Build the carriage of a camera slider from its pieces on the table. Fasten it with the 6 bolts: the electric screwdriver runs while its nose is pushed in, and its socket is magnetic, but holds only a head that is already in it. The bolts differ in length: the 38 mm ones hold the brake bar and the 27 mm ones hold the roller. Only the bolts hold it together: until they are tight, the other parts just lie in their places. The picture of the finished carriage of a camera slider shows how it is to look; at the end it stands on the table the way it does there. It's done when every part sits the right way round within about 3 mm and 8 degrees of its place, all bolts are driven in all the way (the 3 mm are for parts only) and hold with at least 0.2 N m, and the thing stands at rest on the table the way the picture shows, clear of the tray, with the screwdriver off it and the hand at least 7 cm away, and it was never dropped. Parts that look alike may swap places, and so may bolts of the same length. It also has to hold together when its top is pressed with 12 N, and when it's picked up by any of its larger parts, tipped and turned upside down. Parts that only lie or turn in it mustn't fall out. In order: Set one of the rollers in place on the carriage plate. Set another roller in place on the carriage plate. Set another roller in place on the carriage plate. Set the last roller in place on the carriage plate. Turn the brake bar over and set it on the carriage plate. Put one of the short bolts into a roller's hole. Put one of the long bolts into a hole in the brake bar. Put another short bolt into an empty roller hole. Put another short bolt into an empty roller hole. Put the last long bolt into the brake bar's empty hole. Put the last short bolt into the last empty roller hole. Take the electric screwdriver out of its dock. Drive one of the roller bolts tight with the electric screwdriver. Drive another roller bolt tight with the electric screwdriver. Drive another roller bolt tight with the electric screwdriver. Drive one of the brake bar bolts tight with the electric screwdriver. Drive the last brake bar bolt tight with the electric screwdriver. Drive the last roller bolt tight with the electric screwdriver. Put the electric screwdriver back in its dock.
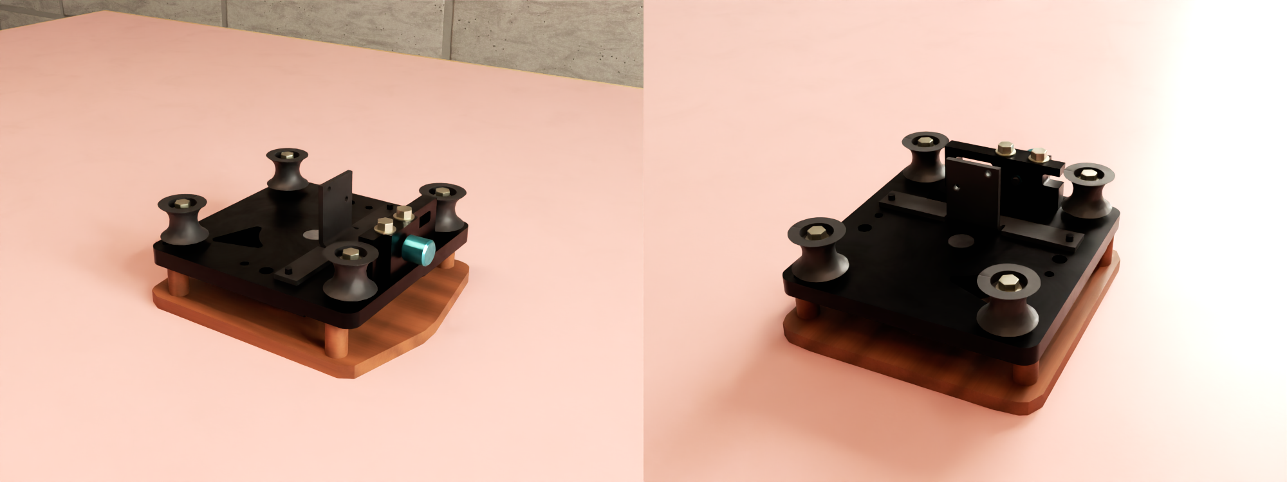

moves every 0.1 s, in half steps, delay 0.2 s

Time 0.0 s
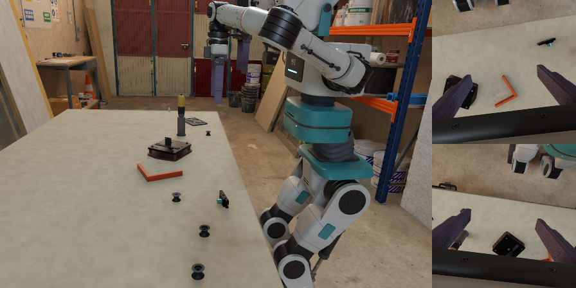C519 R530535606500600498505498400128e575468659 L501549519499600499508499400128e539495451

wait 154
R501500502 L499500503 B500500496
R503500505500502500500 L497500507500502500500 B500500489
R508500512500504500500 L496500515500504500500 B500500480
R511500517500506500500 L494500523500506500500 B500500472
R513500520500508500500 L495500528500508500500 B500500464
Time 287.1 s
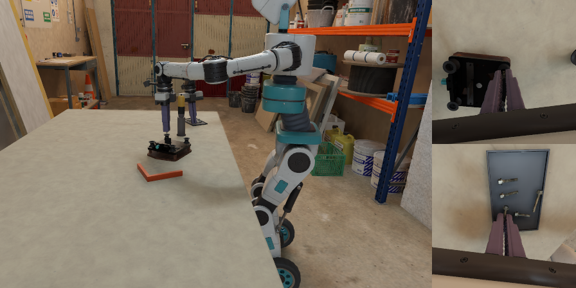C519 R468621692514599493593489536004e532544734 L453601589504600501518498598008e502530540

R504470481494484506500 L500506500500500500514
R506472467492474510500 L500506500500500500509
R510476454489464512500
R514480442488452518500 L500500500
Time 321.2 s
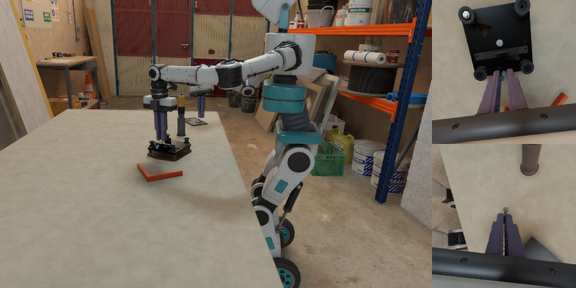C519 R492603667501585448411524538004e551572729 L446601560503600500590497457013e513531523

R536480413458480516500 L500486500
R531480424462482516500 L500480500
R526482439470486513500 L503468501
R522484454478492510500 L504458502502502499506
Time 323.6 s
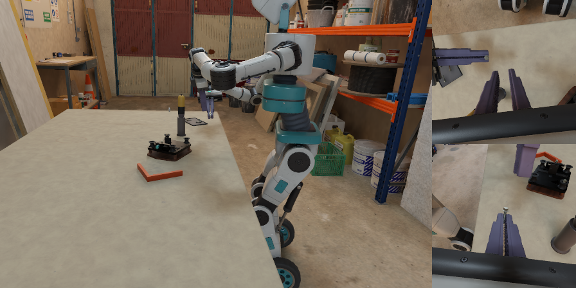C519 R505596640503553415401515506004e563583720 L488581627512593536515534407019e509534530

L517516537507510503500
L510518525504506502500
L503514512
L501508504
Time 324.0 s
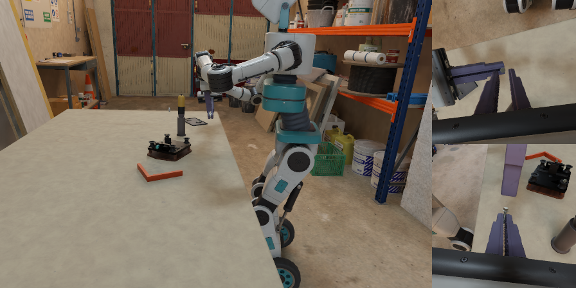C519 R505596640503553415401515506004e563583720 L494583638513591540503540408019e506536535

hold
hold
hold
L500500500
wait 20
L500502500
L499504503502500499500
L499510503504500499500
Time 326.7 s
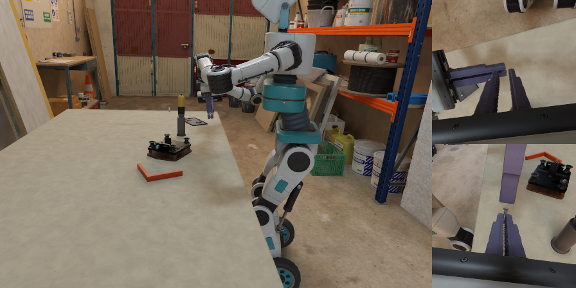C519 R505596640503553415401515506004e563583720 L494585639512591541503541409019e506538536

L501514504
L502516506502500499500
L501514509
L502510506
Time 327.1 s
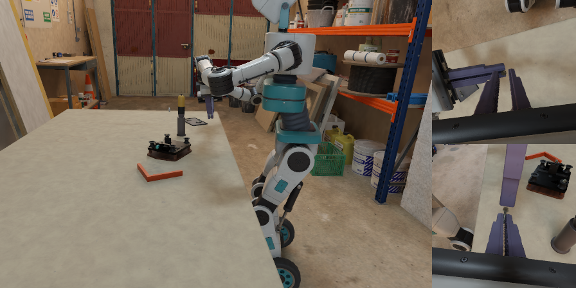C519 R505596640503553415401515506004e563583720 L494587639513590542503542409019e507539536

L499506503
hold
hold
L503500501500500500481
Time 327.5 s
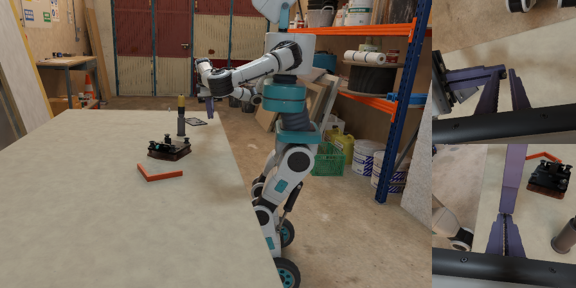C519 R505596640503553415401515506004e563583720 L494589641513589543503543410019e507540537

hold
L500500500
hold
hold
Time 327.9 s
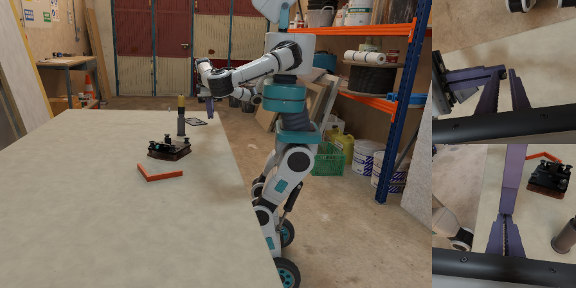C519 R505596640503553415401515506004e563583720 L494589641513589543503543410019e507540537

hold
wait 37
R500500500498500501515
hold
hold
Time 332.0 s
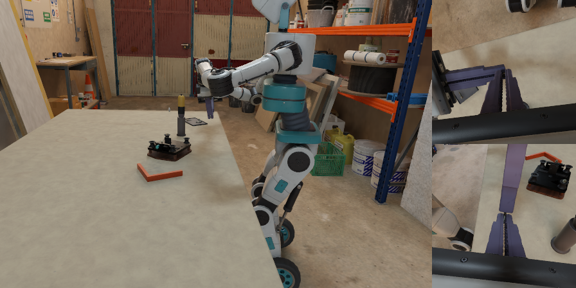C519 R505596640503553415401515506004e563583720 L494589641513590543503543410007e507540537

hold
hold
hold
hold
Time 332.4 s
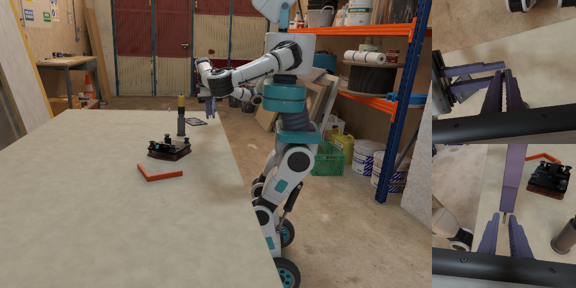C519 R505596640503553415401515506019e563583720 L494589641513589543503543410007e507540537

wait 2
R501498502
R499496503 L499498498
R499494510502500499500 L498494497
R499492520 L496490493
R495490532503502498500 L493488483498500504500
R491490544508504494494 L489488469494502506500
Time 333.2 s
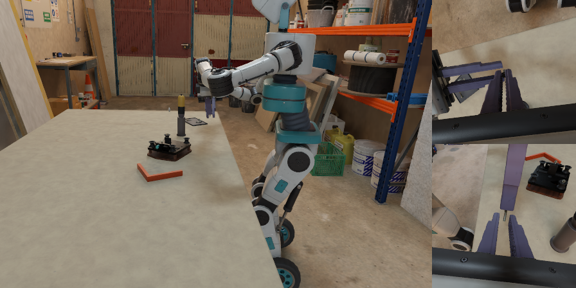C519 R505595642503553415401515506019e563583721 L494588640513589543503543410007e507540537

R483496557518508490500 L482490452491502508500
R478506568525512488500 L474494436486502512500
R473512578532516483504 L467498423483502514500
R469518586537520480500 L464502414480502516500
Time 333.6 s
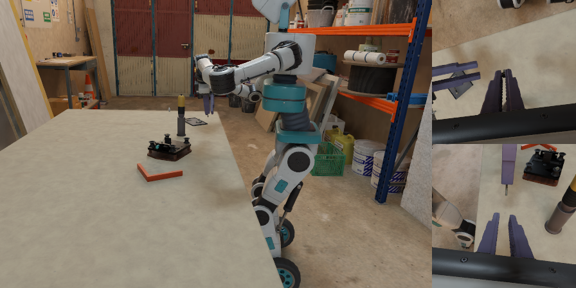C519 R501593654502563422403521514013e560578728 L490585630507593537499537407007e509536531

R463520592541524482500 L461504406478502517500
R459522597544526483500 L458504403478502517500
R459520597543528485500 L461504403478504517500
R461518596544528487500 L467504404476504518500
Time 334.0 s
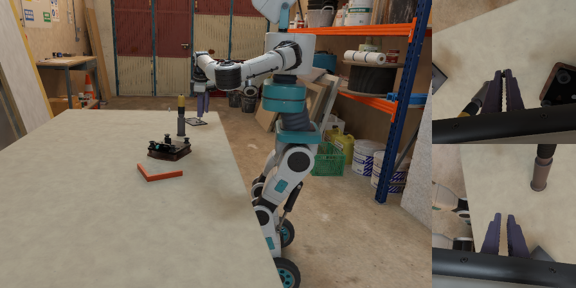C519 R493597673501583444412527538013e553569734 L481586610495597522494521403007e514531522

R463516595544530490500 L471506414477502516500
R464516597543532493500 L471510425480502513500
R466514593540530495500 L477516441485502510500
R468512584537528497500 L486520458490500507500
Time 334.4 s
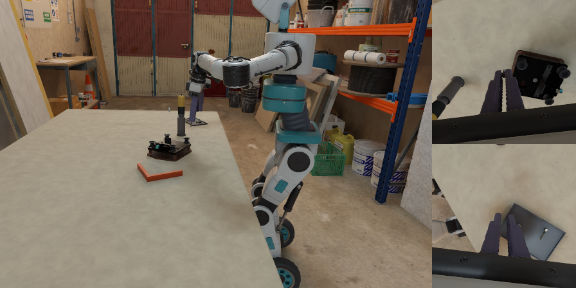C519 R485601690500596470424519562013e548563736 L475587593484598508490506401007e519529516

R475510570531524499500 L492520477494500506500
R479510555524518500500 L496520491
R486506536516512502500 L499514498498500501500
R493504519508506502500 L500508500
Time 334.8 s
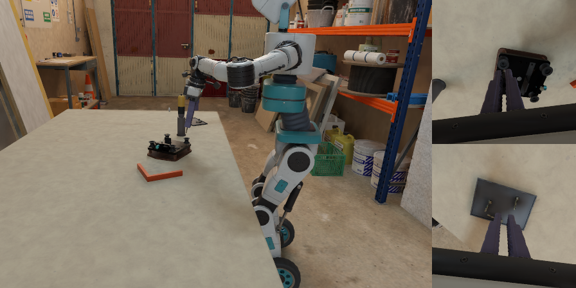C519 R478605707500600495439504579013e543558736 L473592585479598501489499401007e522529513

R497502509 L501504502
hold
R500498500501500502500
hold
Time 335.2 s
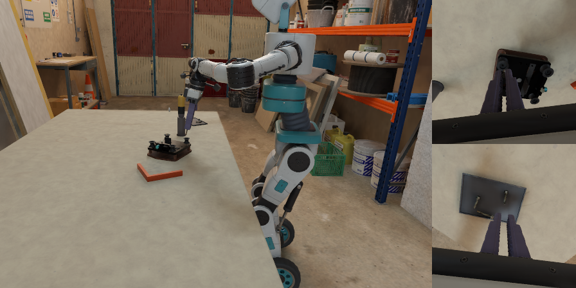C519 R476606711499600501442499582013e543557736 L473593585479598501489498401007e522530514

L500500500
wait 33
R500502500
R499506498 L499504503501500502500
R495514496 L499510503
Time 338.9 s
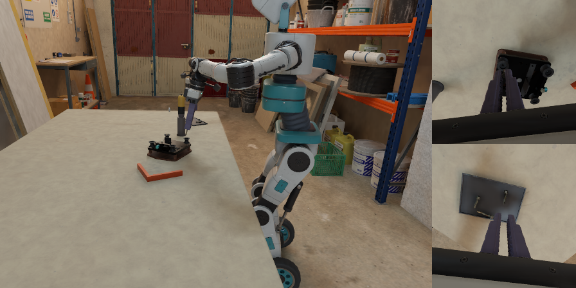C519 R476606711498600502442498582013e543557737 L473593585479598501489498401007e522530514

R490526492 L501516502502500503500
R488536489 L502516503
R486542486500502500500 L501512502
R487544487 L500510500
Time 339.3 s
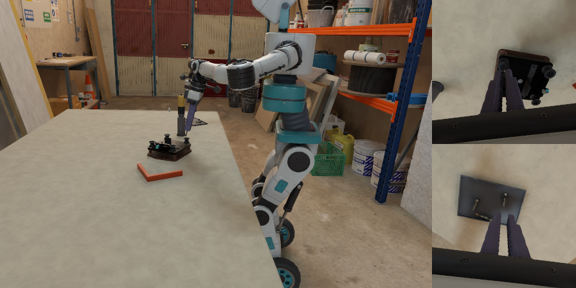C519 R475609710499600501442498582013e542558735 L473595586478597502489499401007e523530513

R491538490500500500500 L498508501
R496528493 L499508503
R498520497 L501506502
R500514500 L503504501
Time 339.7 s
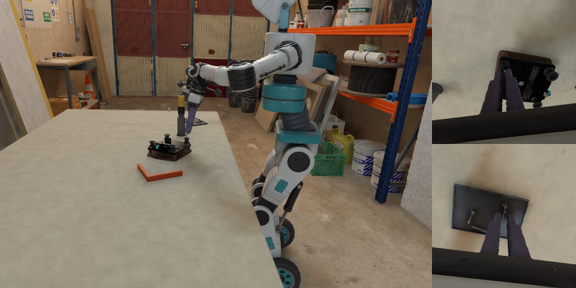C519 R472619707499600501443498582013e541561731 L473598586477597502489500401007e523532513

L505504497
R500502500500500500487 L505504497500500500500
L504504495
L504504495
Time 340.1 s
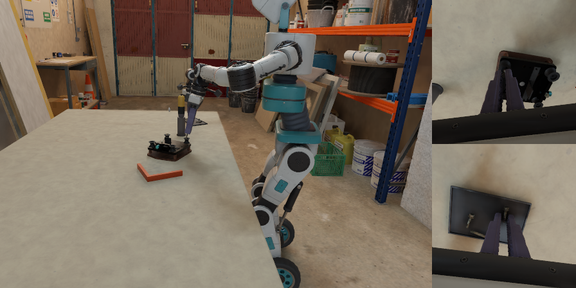C519 R472621707499600501443498582013e541562730 L473598586476597502489500401007e524531513

L503504498
L502500503e496494501
Re500500507 L503500505
R503502501
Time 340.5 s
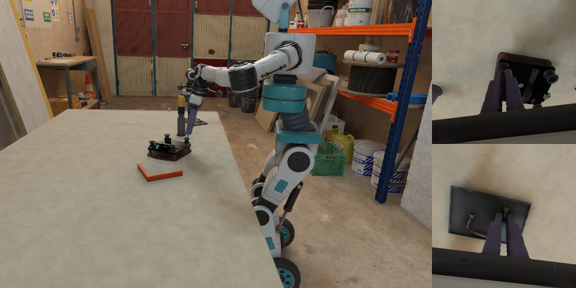C519 R472621706499600501443498582004e541562730 L474599585476597502489499401007e524532512

L498498501499500496500
L496498498499500491500
L496500498499500488500
L496502498498500487500
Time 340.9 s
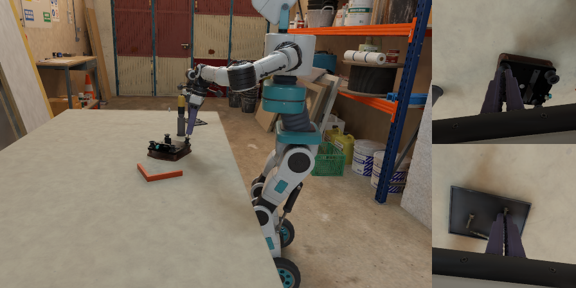C519 R472621707499600501443498582004e541562731 L474599586478597502489499401007e523531513

L493502500498500487500
L492502503498500487500
L492504503499500484500
L494504502498500487500
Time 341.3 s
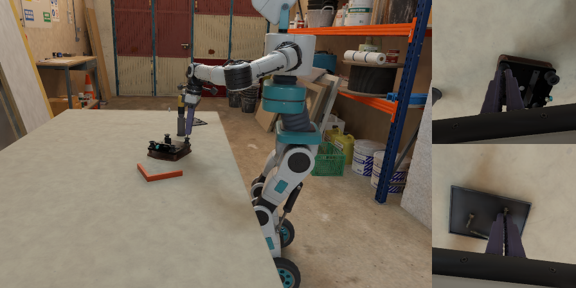C519 R472621707499600501443498582004e541562731 L473599586488599501489499401007e520531516

L496504501500500493500
hold
hold
hold
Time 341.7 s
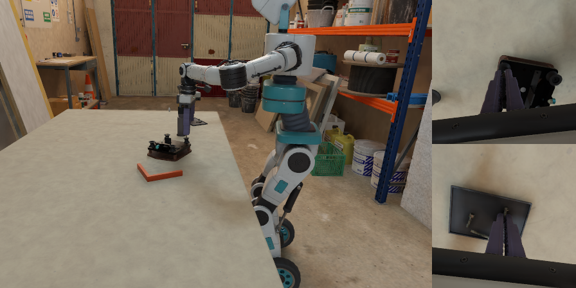C519 R472621707499600501443498582004e541562731 L471600586497600500489500401007e516532519

hold
hold
hold
hold
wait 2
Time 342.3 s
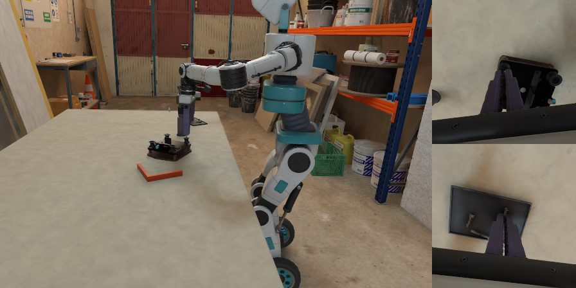C519 R472621707499600501443498582004e541562731 L471600586497600500489500401007e517532519

hold
hold
hold
hold
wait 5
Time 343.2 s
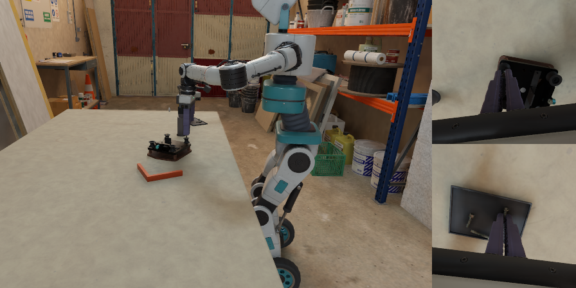C519 R472621707499600501443498582004e541562731 L471600586497600500489500401007e517532519

hold
hold
hold
hold
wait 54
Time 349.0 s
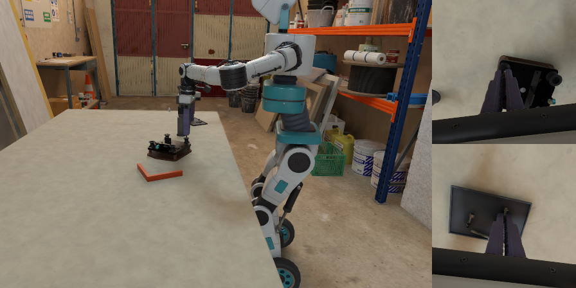C519 R472621707499600501443498582004e541562731 L471600586497600500489500401007e517532519

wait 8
L500502500
R498498501 L502506499
R499492498 L501508497
R499482496 L499506498
R502474489496496501500 L500506500
R507468478490490499500 L500508500
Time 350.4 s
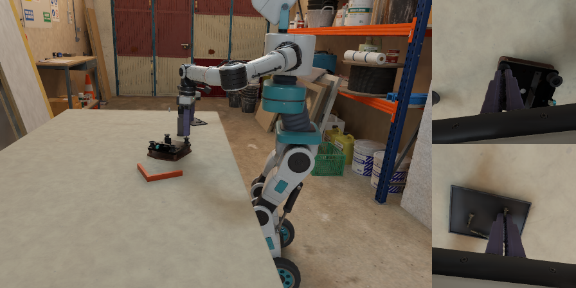C519 R472620706499600501443498582004e541561731 L471602586497600500489500401007e517532519

R515466461483484500500 L501506502500500500514
R523470441476476500500 L501502502500500500510
R533474424468470502500
R540476413460464505500 L500500500
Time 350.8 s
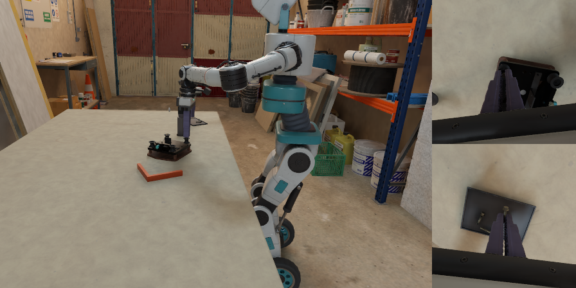C519 R475612700499600491435506576004e542562732 L471603586497600500489500401007e517532519

R544476408457460507500
R546474407456460510500e531522503
R543472406454462514500
R543472406453464517500 L500496500
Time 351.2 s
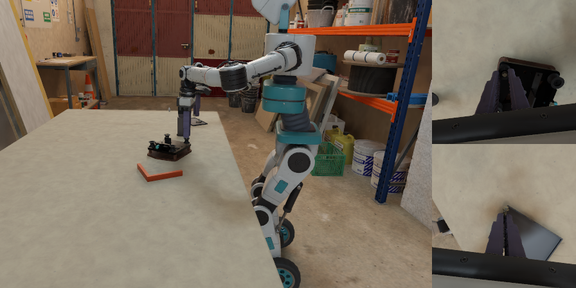C519 R485606682500593463416520550004e549567733 L471603586497600500489500401017e517532519

R543472406456466520500 L500492500
R542472412457470522500 L499484498
R538476424463474520500 L502474499
R530482441471482517500 L502464503
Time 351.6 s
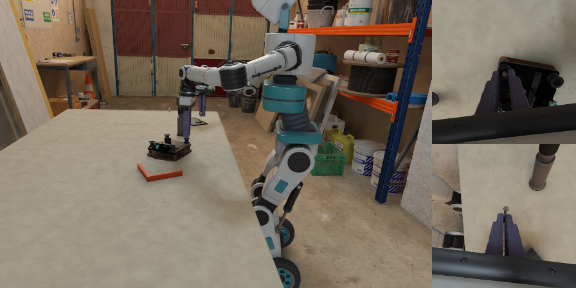C519 R494600666501578437404519522004e554572732 L471602586497600500489500401017e517532519

R523488458479488512500 L503458512502500499505
R515494476488492508500 L507456529506498498500
R507496488493496504500 L514460546511498498500
L519466564515496497500
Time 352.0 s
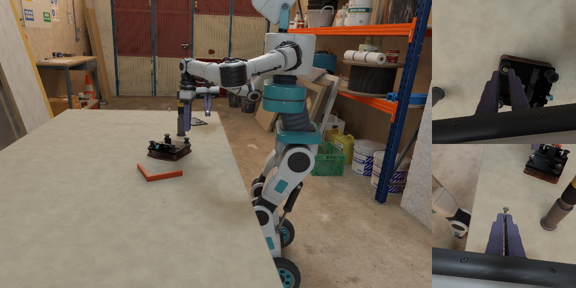C519 R502597654503562421400509504004e561578728 L472594587497600501489500401017e516529519

L524476578518494498500
L529484589521494498497
L534488593524496496500
L532490594524496496500
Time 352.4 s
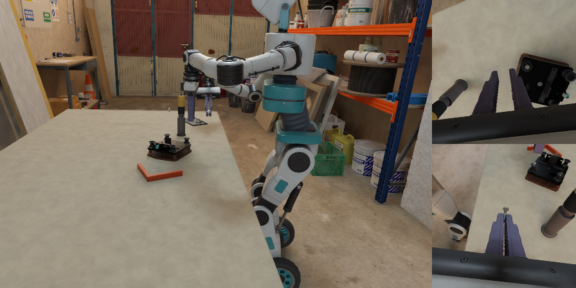C519 R502596652503559420400507502004e561579727 L477586602499599513493513401022e512530523

L533490596523494494500e482512527
L535486599523494494500
L534484597524496496500
L531490592522496497500
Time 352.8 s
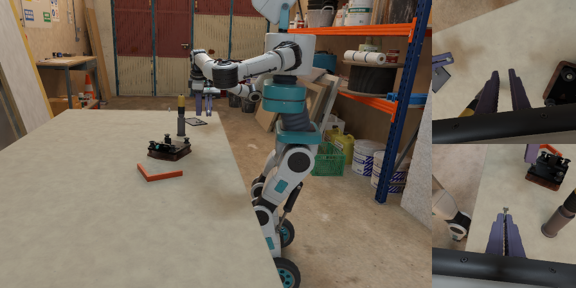C519 R502596652503560420400507502004e561579727 L483584620501596528497528404019e510532528

L527496583519496497500
L524502571515496497500
L516508552511498498500
L508514533506498498500
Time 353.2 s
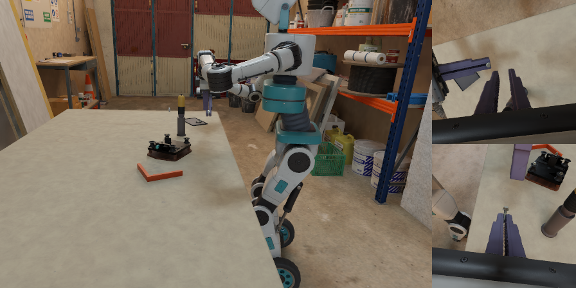C519 R502596652503560420400507502004e561579728 L491581642503590544502544410019e505537538

L501514519504498499500
L499512510
L499508503
hold
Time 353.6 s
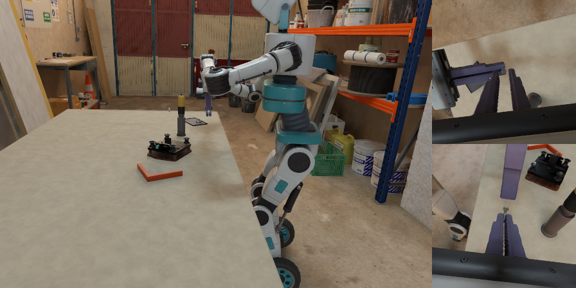C519 R502596652503560420400507502004e561579728 L492584649503588548504548412019e504540541

hold
hold
hold
hold
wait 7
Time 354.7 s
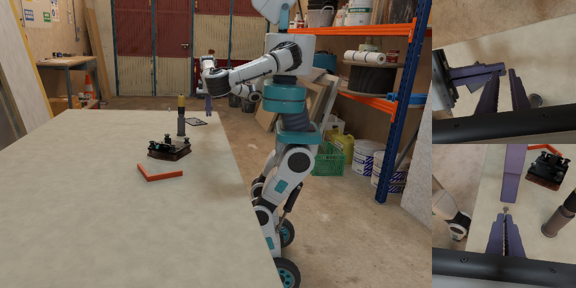C519 R502596652503560420400507502004e561579728 L492585649503588548504548412019e505540541

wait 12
L500502500
L498504501502502499500
L498506504
L497510507504500499500
L501512509
L503514508
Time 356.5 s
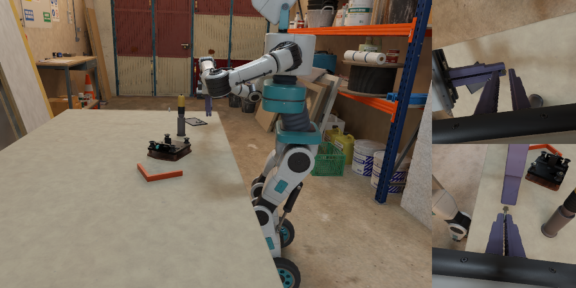C519 R502596652503560420400507502004e561579728 L492586650504587550503549413019e505542541

L502510506
L501506504
hold
hold
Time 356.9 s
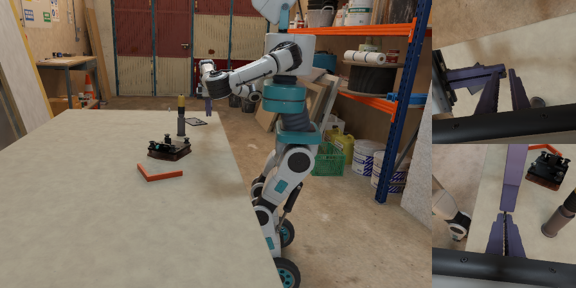C519 R502596652503560420400507502004e561579728 L492588651504586550503550413019e505543541

L500500500500500500481
hold
hold
hold
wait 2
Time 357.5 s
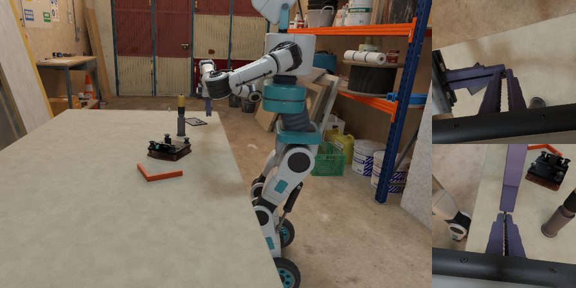C519 R502596652503560420400507502004e561579728 L492588651504586550503550413007e505543542

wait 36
R500500500500500500515
hold
hold
hold
hold
hold
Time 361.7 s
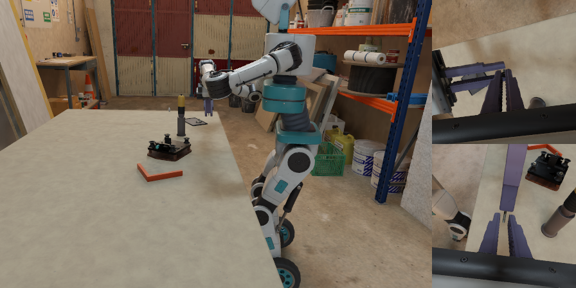C519 R502596652503560420400507502019e561579728 L492588651504586550503550413007e505543542

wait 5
R501498502 L497498499
R502496506 L498496497
R501490512 L497492492
R499486520501498504494 L494488484
R496486527502492511500 L487486473496498501500
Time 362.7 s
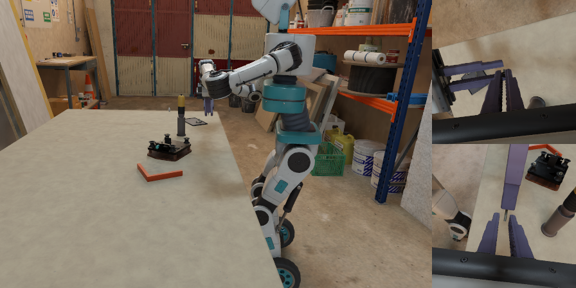C519 R503595654503560420400507502019e562579728 L492587650504586550503550413007e505542541

R496488529506486516500 L479488461494498502500
R495492532508480523500 L470494445491496501500
R494498531510472532500 L459500429487492502500
R495504528511464538500 L449504421483492504500
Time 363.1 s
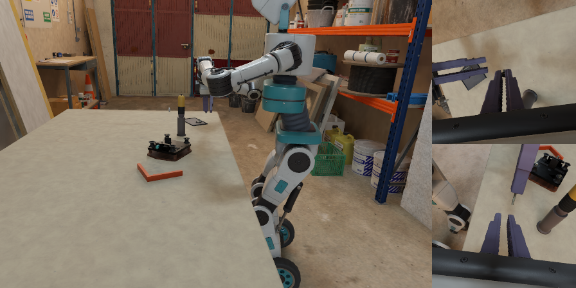C519 R502594661503563423401494492013e560576732 L487585642502589546505546411007e507539536

R495506528512458543500 L446504416483492504500
R492506527513454544500 L443502415483490504500
R493508526514454542500 L441500417482490505500
R492510524512452540500 L445502414482490505500
